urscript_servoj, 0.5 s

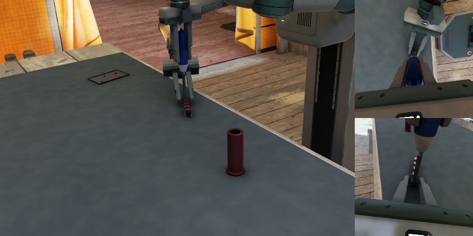R joints 63 49 -84 118 -120 28 9, 587 -45 21, 36 77 -53, 90 -43 0, 31. L joints 97 10 -85 90 -84 96 -11, 588 -45 169, 1 0 -100, -100 2 -1, 33. Torso joints 581. Base. Camera 1254 1118 573, -43 -80 -42, -86 50 -6
servoj([1.0915, 0.8598, -1.4600, 2.0630, -2.0992, 0.4869, 0.1528]) # right
rq_move(193) # right
servoj([1.6878, 0.1730, -1.4812, 1.5648, -1.4646, 1.6758, -0.1857]) # left
rq_move(190) # left
set_torso([0.581])
set_base([0.000, 0.000, 0.0000])

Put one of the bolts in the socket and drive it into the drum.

servoj([1.0936, 0.8600, -1.4569, 2.0668, -2.0990, 0.4917, 0.1562]) # right
rq_move(203) # right
servoj([1.7008, 0.1712, -1.4715, 1.5583, -1.4478, 1.6879, -0.1871]) # left
rq_move(210) # left
set_base([0.000, 0.000, -0.0004])
